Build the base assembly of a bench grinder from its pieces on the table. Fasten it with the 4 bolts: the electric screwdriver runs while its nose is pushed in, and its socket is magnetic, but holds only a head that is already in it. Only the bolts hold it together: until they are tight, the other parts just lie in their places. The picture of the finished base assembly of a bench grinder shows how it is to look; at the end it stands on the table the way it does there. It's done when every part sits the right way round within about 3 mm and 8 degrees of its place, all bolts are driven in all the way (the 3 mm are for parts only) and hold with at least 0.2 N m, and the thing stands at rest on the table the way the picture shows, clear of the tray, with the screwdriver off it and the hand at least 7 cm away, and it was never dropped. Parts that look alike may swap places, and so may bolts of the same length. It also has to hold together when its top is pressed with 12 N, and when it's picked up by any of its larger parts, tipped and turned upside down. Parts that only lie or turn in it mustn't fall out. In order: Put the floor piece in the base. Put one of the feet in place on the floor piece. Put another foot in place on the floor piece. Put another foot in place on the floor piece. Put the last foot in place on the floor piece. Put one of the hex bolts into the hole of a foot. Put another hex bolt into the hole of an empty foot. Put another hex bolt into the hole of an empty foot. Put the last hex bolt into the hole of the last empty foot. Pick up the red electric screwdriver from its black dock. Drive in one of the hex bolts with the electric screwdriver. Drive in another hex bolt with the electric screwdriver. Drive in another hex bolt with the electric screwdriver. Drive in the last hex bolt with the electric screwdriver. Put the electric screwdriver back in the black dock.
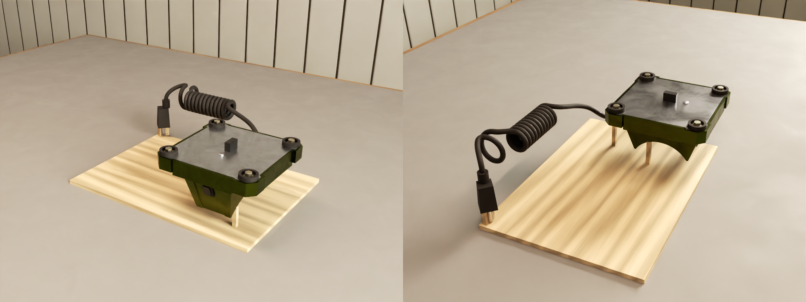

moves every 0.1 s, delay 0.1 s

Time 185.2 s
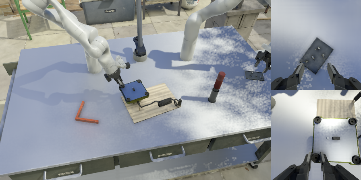C548 R477737476535593514543498410022e396611481 L702751527481598490457501590060e660617543

R500501500
hold
hold
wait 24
R500501500500499500515
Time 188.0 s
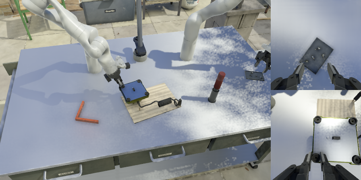C548 R477737476535593514543498410022e396611481 L702751527481598490457501590060e660617543

R500501500500499500509
hold
hold
R500500500
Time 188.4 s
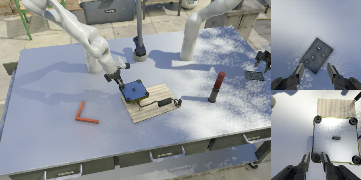C548 R477738476534593515544498410032e396611481 L702751527481598490457501590060e660617543

hold
hold
hold
hold
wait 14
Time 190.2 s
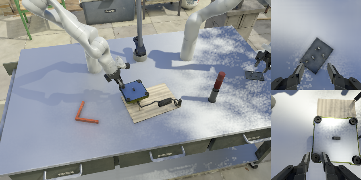C548 R477738476534593515544498410031e396611481 L702751527481598490457501590060e660617543

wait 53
L500500500500499499495
L498499500501498498500
L496498501501498497480
L493498501502496494500
